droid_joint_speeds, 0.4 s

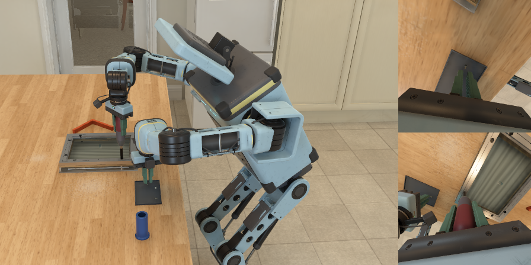R joints 129 43 -88 112 -82 94 46, 471 -178 177, 0 0 -100, 41 -91 0, 34. L joints 127 8 -109 105 -89 71 4, 409 -20 35, 0 0 -100, -100 3 0, 10. Torso joints 349. Base. Camera 808 1388 1043, -35 -81 -48, -93 38 4

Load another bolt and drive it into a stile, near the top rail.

[-0.03, 0.00, -0.01, 0.00, -0.03, -0.02, 0.00, 0.78, -0.04, -0.02, -0.03, -0.03, -0.04, -0.02, 0.06, 0.91, 0.000, 0.000, 0.000, 0.000]
